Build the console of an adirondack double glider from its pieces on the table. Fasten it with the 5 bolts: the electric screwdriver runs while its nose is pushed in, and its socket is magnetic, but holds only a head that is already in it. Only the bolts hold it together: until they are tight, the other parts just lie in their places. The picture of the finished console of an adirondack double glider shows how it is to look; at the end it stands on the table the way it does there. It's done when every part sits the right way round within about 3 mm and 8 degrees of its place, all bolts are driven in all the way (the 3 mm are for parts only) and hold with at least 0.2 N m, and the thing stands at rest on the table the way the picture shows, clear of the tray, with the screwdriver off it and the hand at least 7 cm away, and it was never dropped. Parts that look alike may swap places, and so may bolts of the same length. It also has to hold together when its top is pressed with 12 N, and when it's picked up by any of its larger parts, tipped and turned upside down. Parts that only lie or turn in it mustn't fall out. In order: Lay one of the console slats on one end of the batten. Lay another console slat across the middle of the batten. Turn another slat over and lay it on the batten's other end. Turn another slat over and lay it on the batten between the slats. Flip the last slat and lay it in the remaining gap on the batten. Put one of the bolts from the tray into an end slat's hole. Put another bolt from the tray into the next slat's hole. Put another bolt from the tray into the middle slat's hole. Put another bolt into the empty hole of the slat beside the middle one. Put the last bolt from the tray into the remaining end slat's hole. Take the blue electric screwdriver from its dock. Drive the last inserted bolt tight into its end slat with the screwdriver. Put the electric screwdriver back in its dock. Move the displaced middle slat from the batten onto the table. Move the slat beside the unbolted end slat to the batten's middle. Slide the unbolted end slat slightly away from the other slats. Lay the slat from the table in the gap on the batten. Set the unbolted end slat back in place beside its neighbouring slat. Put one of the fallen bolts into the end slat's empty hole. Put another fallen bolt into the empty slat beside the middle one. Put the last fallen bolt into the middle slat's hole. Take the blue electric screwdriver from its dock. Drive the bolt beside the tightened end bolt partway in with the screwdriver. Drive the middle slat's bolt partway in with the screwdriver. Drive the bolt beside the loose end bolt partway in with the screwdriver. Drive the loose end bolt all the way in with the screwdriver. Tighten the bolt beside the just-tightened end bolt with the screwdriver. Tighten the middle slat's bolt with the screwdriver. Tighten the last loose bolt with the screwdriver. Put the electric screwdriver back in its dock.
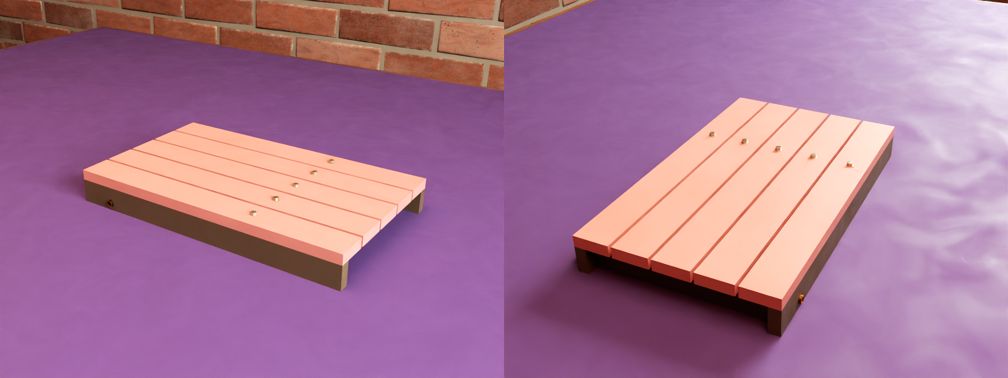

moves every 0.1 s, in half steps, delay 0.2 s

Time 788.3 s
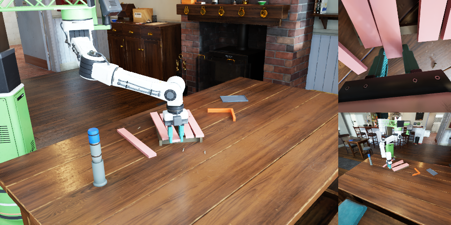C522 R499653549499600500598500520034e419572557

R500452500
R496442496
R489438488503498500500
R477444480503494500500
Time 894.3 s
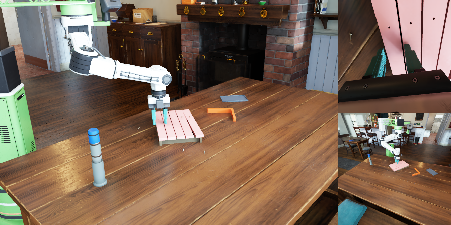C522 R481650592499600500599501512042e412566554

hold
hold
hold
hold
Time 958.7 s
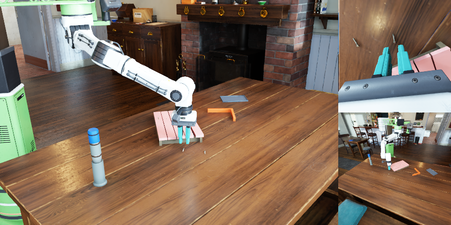C522 R507652545500600500402500520018e432563562

R494516481
R495518486500498500500
R496516490
R497516494
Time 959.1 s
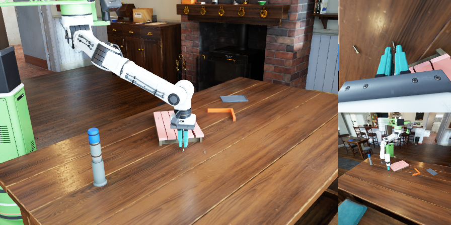C522 R506655542500600501402500520010e432565562

R499512499
R500508500
hold
R500502500
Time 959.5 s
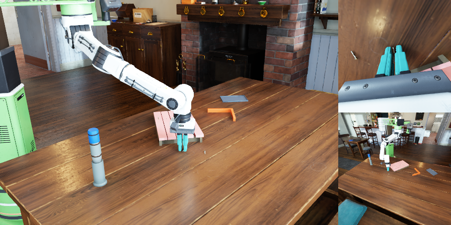C522 R505658541500600501402500519010e433568563

R500500500500500500490
hold
hold
hold
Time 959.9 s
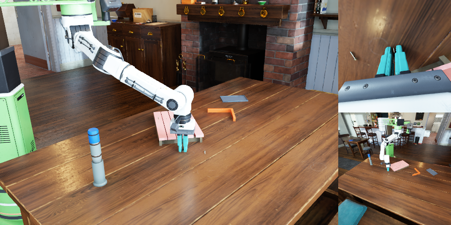C522 R505659540500600501402500519010e433568563

hold
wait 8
R500498500
R500494500
R500488500500496500500
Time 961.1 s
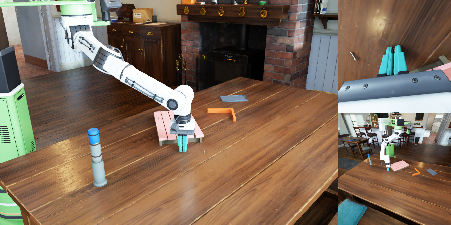C522 R505659540500600501402500519006e433568563

R499484499500490500500
R496486498500478500500
R489490499500460500500
R485494498500446500500
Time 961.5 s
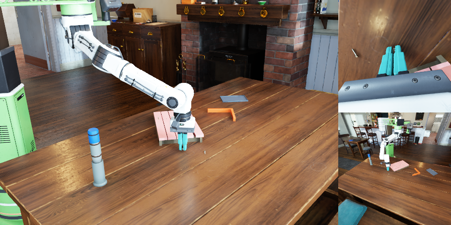C522 R505657540500600501401500513006e433567563

R483496496500442500500
R482500495500440500500
R482500495500438500500
R483500496500436500500
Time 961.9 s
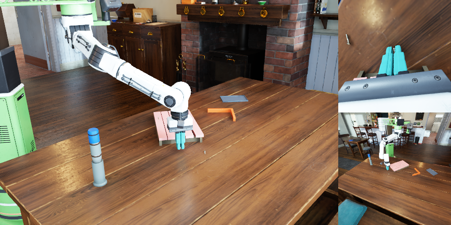C522 R502656540500600501403500475006e429565561

R485500495500438500500
R485500495500438500500
R483500496500438500500
R483502496500440500500
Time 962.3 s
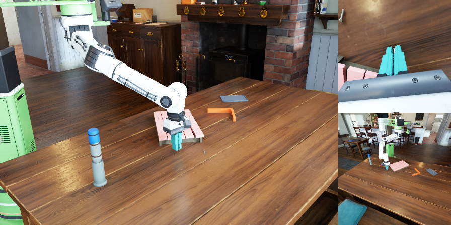C522 R499656538500600501425500434006e426565559

R487504498500450500500
R492506497500464500500
R494510497500478500500
R496512498
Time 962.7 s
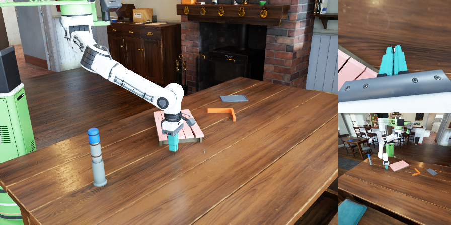C522 R496656538500600501457500410006e423565558

R499510501500498500500
R499506501500500500514
R499504501500500500507
hold
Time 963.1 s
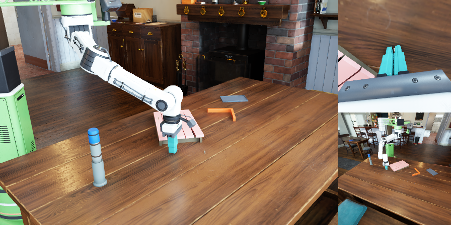C522 R495659537500600501464501407006e422567558

hold
hold
hold
hold
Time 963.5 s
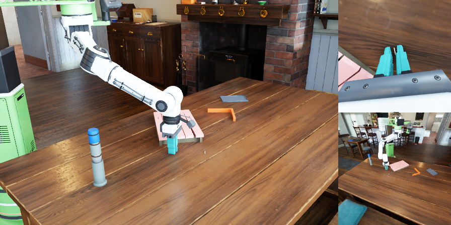C522 R495659537500600501463501407013e422567558

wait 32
R500498500
R500492500
R501486501
R501472501
R500458500
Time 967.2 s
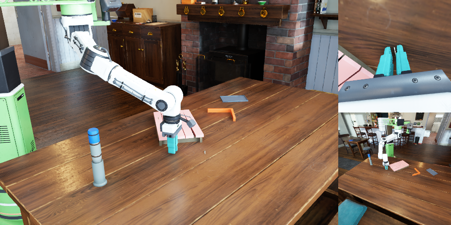C522 R495658538500600501463501407013e422567558

R500446500500500497500
R500444500496500493505
R497452500494500484500
R493462501491500475500
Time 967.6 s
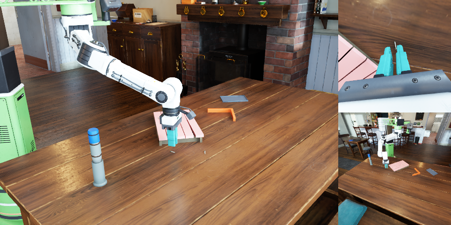C522 R495649538502600500463501407013e420562556

R490476501486500467500
R494486503484500461500
R493492504482500457500e414498486
R493494504483500454500
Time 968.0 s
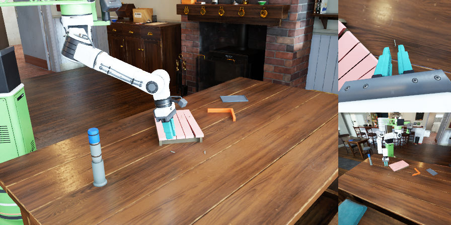C522 R494642538522597491463500407018e408554552

R491494502483500454500
R490496504484500455500
R491500505484498458500
R491508505485498462500
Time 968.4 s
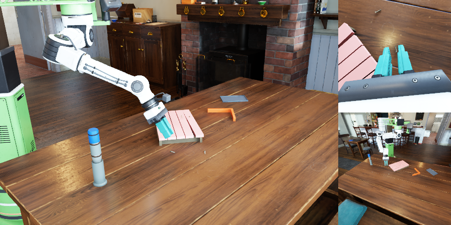C522 R492641538552583479463500407018e390554550

R491520502487500471500
R494532500491502478500
R499538501495500488500
R499540499e495542510
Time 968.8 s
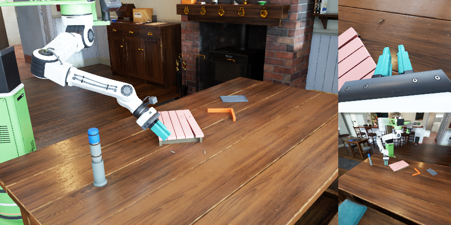C522 R490644539571565473464500407018e375567551

R499534499499500499500e503526506
R499524499
R499512499
hold
